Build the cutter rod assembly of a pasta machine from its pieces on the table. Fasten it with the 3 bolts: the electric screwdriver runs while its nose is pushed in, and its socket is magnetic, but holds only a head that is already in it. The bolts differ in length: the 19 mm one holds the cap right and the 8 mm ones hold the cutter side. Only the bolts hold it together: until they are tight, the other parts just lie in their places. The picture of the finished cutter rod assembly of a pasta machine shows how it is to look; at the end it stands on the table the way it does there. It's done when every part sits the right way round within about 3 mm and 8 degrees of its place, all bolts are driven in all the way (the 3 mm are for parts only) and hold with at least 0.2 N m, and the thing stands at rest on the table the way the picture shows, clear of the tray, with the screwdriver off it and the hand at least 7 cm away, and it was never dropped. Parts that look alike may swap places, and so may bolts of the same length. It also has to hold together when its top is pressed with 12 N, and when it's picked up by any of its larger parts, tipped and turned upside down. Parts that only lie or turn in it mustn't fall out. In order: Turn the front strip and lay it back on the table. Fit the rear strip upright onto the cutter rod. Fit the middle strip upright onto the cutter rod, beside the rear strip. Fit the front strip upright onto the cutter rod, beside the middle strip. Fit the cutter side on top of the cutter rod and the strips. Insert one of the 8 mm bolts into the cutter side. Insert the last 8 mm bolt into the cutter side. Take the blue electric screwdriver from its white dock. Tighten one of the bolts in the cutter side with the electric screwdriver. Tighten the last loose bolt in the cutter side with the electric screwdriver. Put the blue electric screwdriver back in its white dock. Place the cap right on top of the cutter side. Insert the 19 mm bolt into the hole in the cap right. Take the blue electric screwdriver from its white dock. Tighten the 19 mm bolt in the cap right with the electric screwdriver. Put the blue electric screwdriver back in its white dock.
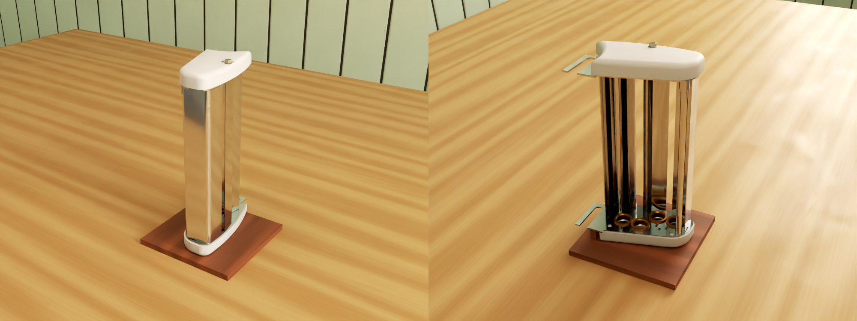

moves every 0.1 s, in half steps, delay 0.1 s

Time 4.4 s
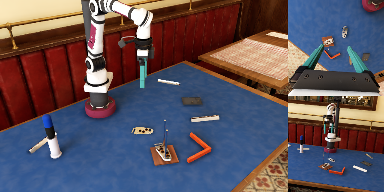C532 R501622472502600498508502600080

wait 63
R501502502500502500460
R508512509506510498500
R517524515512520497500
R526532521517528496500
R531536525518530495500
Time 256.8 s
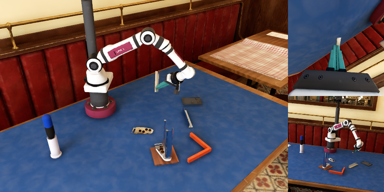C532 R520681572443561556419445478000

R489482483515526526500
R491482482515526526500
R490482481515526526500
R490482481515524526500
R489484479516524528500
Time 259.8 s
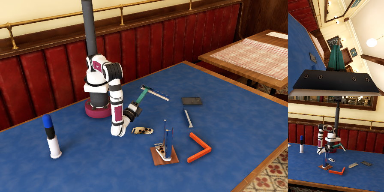C532 R505657520556465575516415449000

R498488453521522522500
R500490452521524522500
R499492451521524522500
R499494451523524521500
R502496448523524521500
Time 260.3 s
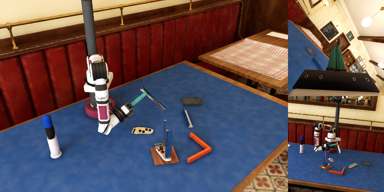C532 R505655507576466555519431431000

R504498447523524521500
R504502447523524521500
R503504446525524520500
R502506441525524520500
R504508440525524520500
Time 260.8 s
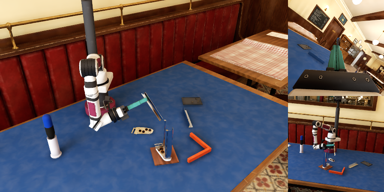C532 R505656494591472530513450414000

R504510440526524518500
R505510439526524518500
R504512437527526516500
R505514435527526516500
R505514432527526516500
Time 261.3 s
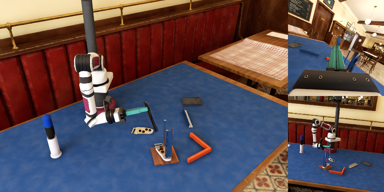C532 R506659477598483504500473404000

R509514430528526513500
R512512430529526512500
R518512433527526511500
R531514441523522509500
R541514454516516506500
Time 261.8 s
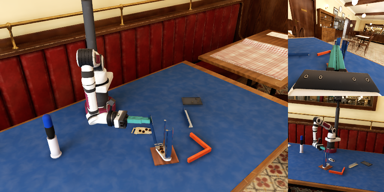C532 R509663460598496481480496402000

R543512471508508502500
R537510488
R522506497
hold
hold
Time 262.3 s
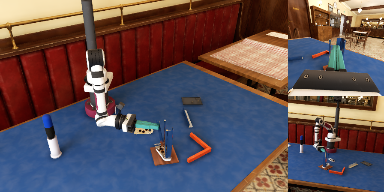C532 R517665454597498476476502403000

hold
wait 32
R504502499
R512504497
R519504497
R519504497
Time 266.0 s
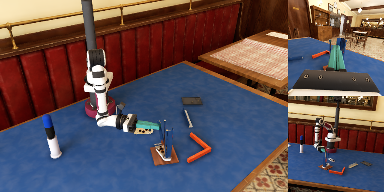C532 R518665454597498476476501403000

R519506500
R514508500
R509508503
R504506502
R500506500
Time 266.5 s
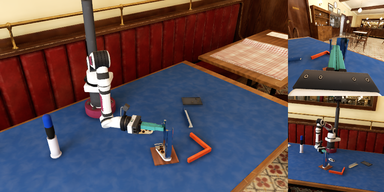C532 R523667454597498476476501403000

hold
hold
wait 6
R500502500
hold
hold
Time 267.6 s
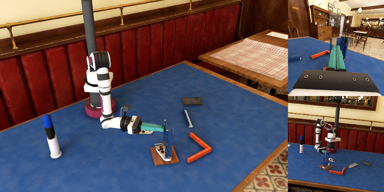C532 R523668454597498476476501403000

hold
hold
R500502500
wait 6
R501502497
hold
R499502496
R499502496
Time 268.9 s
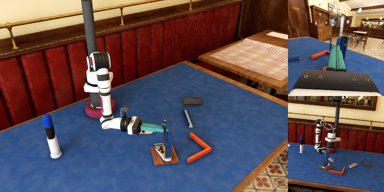C532 R523668454597498476476502403000

R499502496
hold
R500500500
R501500502
R501500504
hold
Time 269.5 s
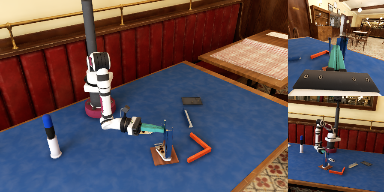C532 R523668454597498476476502403000

R498500501
R497500502
R497500502
hold
R500502500
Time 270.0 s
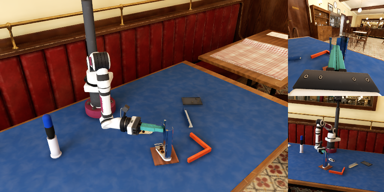C532 R522668454597498475475501403000

hold
hold
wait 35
R502500499502500503500
R508500497503500508500
R509500496504502509500
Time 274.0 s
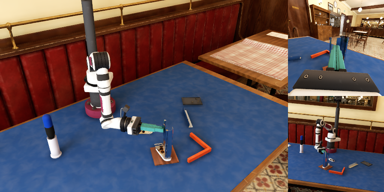C532 R523668454597500476476502403000

R509500496504502509500
R509500496504500509500
R511500498504500509500
R511500498504500509500
R511500498504500509500
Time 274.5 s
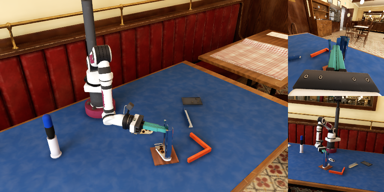C532 R525668453597508475475503403000

R509500496504502509500
R509500496504502509500
R508500497
hold
hold
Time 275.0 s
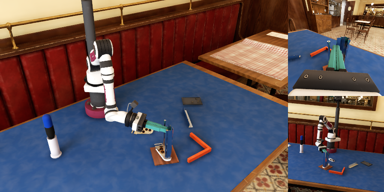C532 R527668452595517475474503403000

R500500500500500500500
hold
hold
R499500498500500500514
R500500500500500500508
R500500500
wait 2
